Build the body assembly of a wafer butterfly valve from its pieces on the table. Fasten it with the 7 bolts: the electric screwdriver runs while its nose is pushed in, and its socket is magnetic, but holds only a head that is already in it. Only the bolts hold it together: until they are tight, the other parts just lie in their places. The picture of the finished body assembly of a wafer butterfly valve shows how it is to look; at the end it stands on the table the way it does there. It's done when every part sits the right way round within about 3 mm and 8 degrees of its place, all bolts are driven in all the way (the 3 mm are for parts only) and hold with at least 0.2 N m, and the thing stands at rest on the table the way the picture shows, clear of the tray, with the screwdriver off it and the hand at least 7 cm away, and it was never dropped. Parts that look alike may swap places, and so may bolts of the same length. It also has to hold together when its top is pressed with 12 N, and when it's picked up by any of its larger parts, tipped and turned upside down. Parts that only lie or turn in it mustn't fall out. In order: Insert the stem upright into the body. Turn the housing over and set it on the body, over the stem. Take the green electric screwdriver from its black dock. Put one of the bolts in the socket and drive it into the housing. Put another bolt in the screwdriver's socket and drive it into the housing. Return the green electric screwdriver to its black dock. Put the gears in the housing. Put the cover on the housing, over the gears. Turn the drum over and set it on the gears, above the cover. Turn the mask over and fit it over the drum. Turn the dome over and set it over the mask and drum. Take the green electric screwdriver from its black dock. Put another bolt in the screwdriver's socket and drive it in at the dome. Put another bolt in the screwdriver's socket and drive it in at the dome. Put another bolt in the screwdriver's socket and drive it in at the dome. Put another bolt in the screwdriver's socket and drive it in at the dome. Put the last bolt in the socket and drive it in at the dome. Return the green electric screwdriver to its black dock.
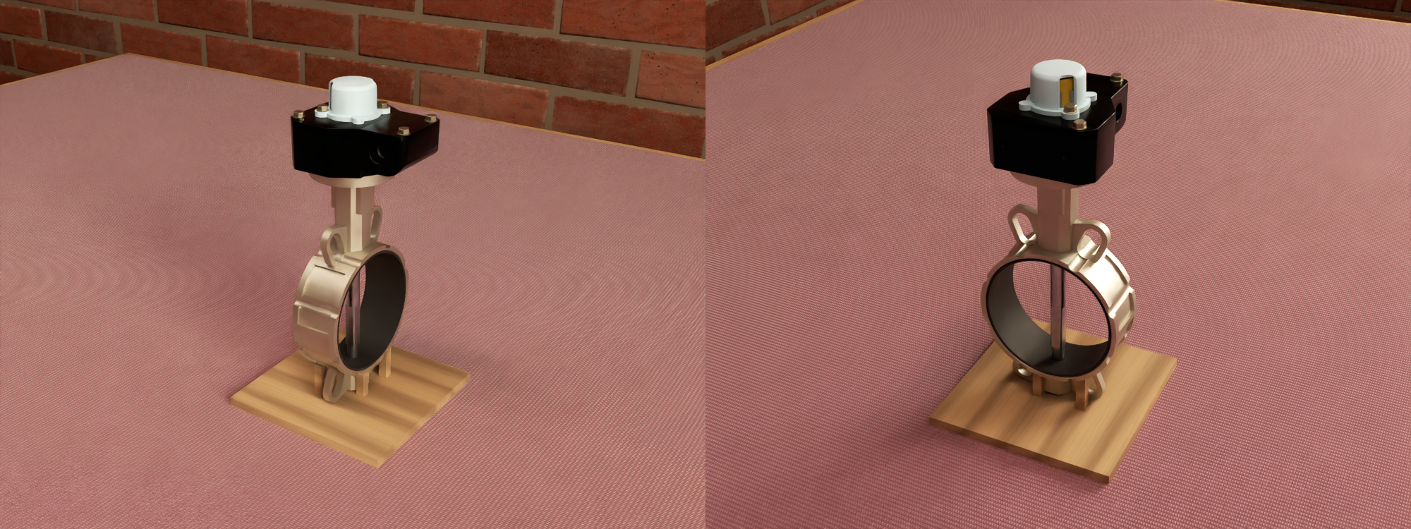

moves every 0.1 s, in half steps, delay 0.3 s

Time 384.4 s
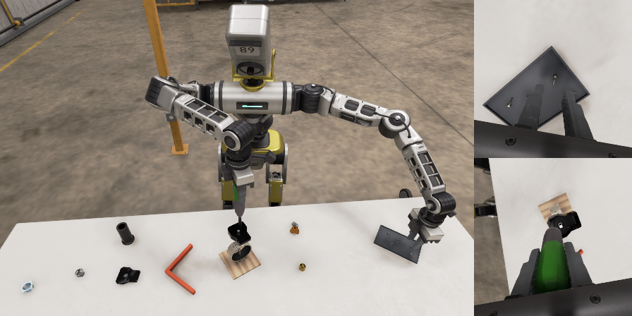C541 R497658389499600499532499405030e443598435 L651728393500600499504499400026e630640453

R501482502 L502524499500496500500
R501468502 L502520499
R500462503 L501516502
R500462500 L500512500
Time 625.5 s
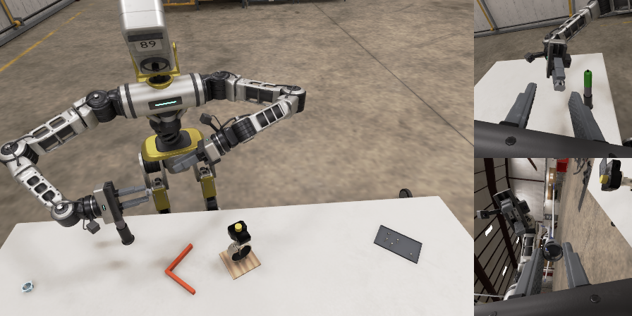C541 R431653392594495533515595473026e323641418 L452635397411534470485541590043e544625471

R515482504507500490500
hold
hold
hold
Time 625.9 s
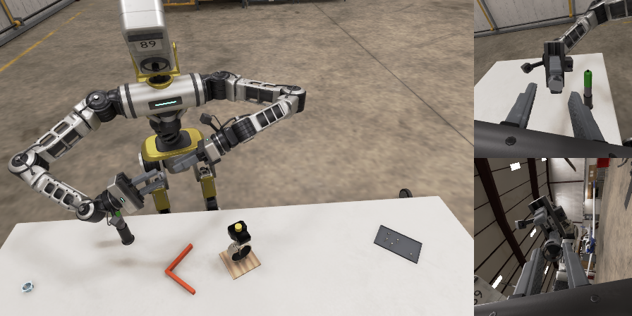C541 R441640395589468531536593493026e331648414 L452635397411534470485541590043e544625471

hold
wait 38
L497502500500500500496
L486506498
L478510497500500500494
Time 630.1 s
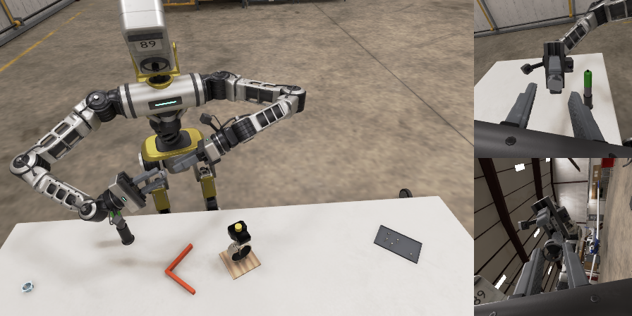C541 R442640395589466530538592493026e331648414 L452635397411534470485541590043e544625471

L475512493
L476512495
L479510495
L482508496
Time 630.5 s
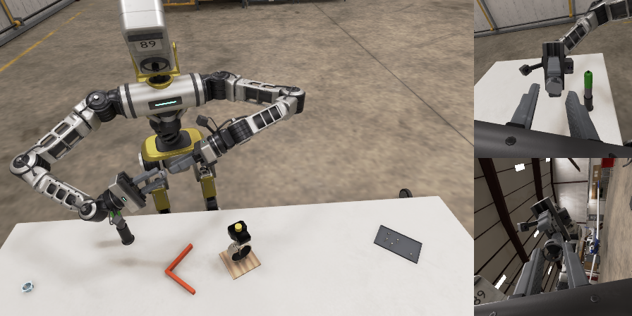C541 R442640395589466530538592493026e331648414 L448636397411534470485541590036e543625469

L486506495
L492504496500500500503e495494494
hold
L500500500498500501495
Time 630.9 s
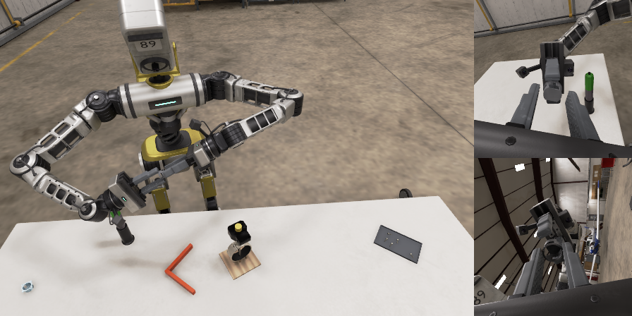C541 R442640395589466530538592493026e331648414 L444639396411534470485541590036e541625466

hold
L500500500500500500500
L500500500500500500466
L500500500
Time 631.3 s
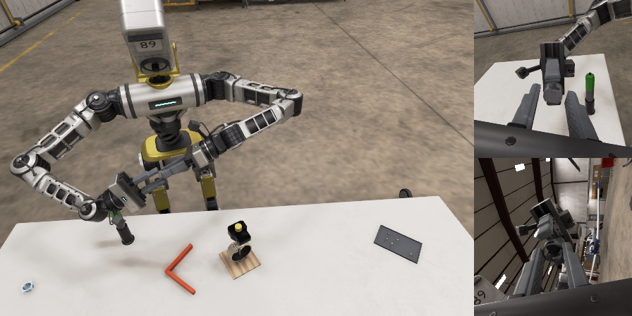C541 R442640395589466530538592493026e331649414 L443639395411534470485541590034e541625465

hold
hold
hold
hold
hold
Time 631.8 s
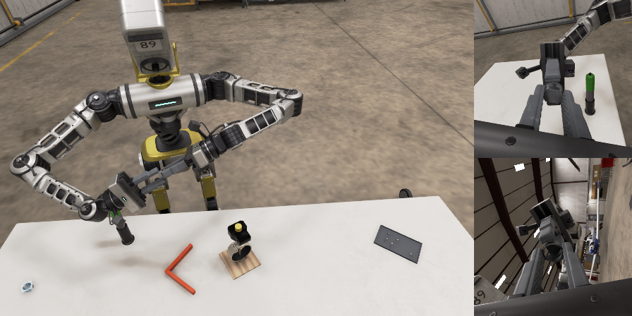C541 R442640395589466530538592493026e331648414 L443639395411533470485541590024e541625465

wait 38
R500500500500500500515
R500500500500500500512
hold
hold
hold
R490504497
R477508492
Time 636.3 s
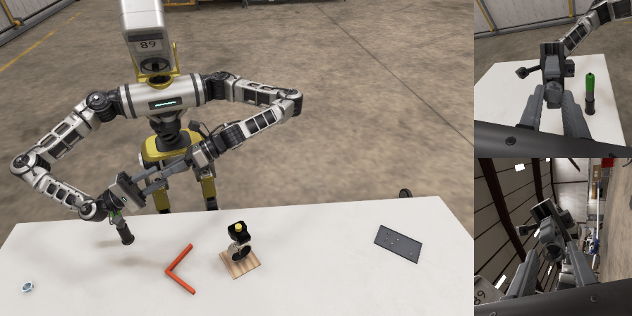C541 R442640395589466530538592493038e331648414 L443639395411533470485541590024e541625465

R467510489498502504500 L502500499502500499500
R465510486496504508500 L503502498500500497500
R469508488492508516500 L512510496503500490500
R473504490486514525500 L527522493503502480500
